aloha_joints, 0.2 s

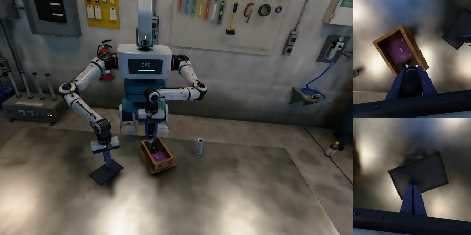R joints 69 36 -84 78 75 -80 -151, 527 -222 16, 0 0 -100, 23 -97 0, 2. L joints 78 11 -77 83 77 -99 67, 472 9 149, 1 0 -100, -5 -100 0, 34. Torso joints 358. Base. Camera 1312 -71 855, -80 20 -56, 19 98 9
[1.369, 0.194, -1.349, 1.457, 1.349, -1.724, 1.173, 0.27, 1.209, 0.622, -1.472, 1.353, 1.307, -1.399, -2.639, 0.01, 0.358, 0.000, 0.000, 0.000]

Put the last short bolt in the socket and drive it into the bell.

[1.371, 0.194, -1.346, 1.458, 1.354, -1.730, 1.173, 0.19, 1.209, 0.621, -1.472, 1.351, 1.308, -1.399, -2.640, 0.00, 0.358, 0.000, 0.000, 0.000]
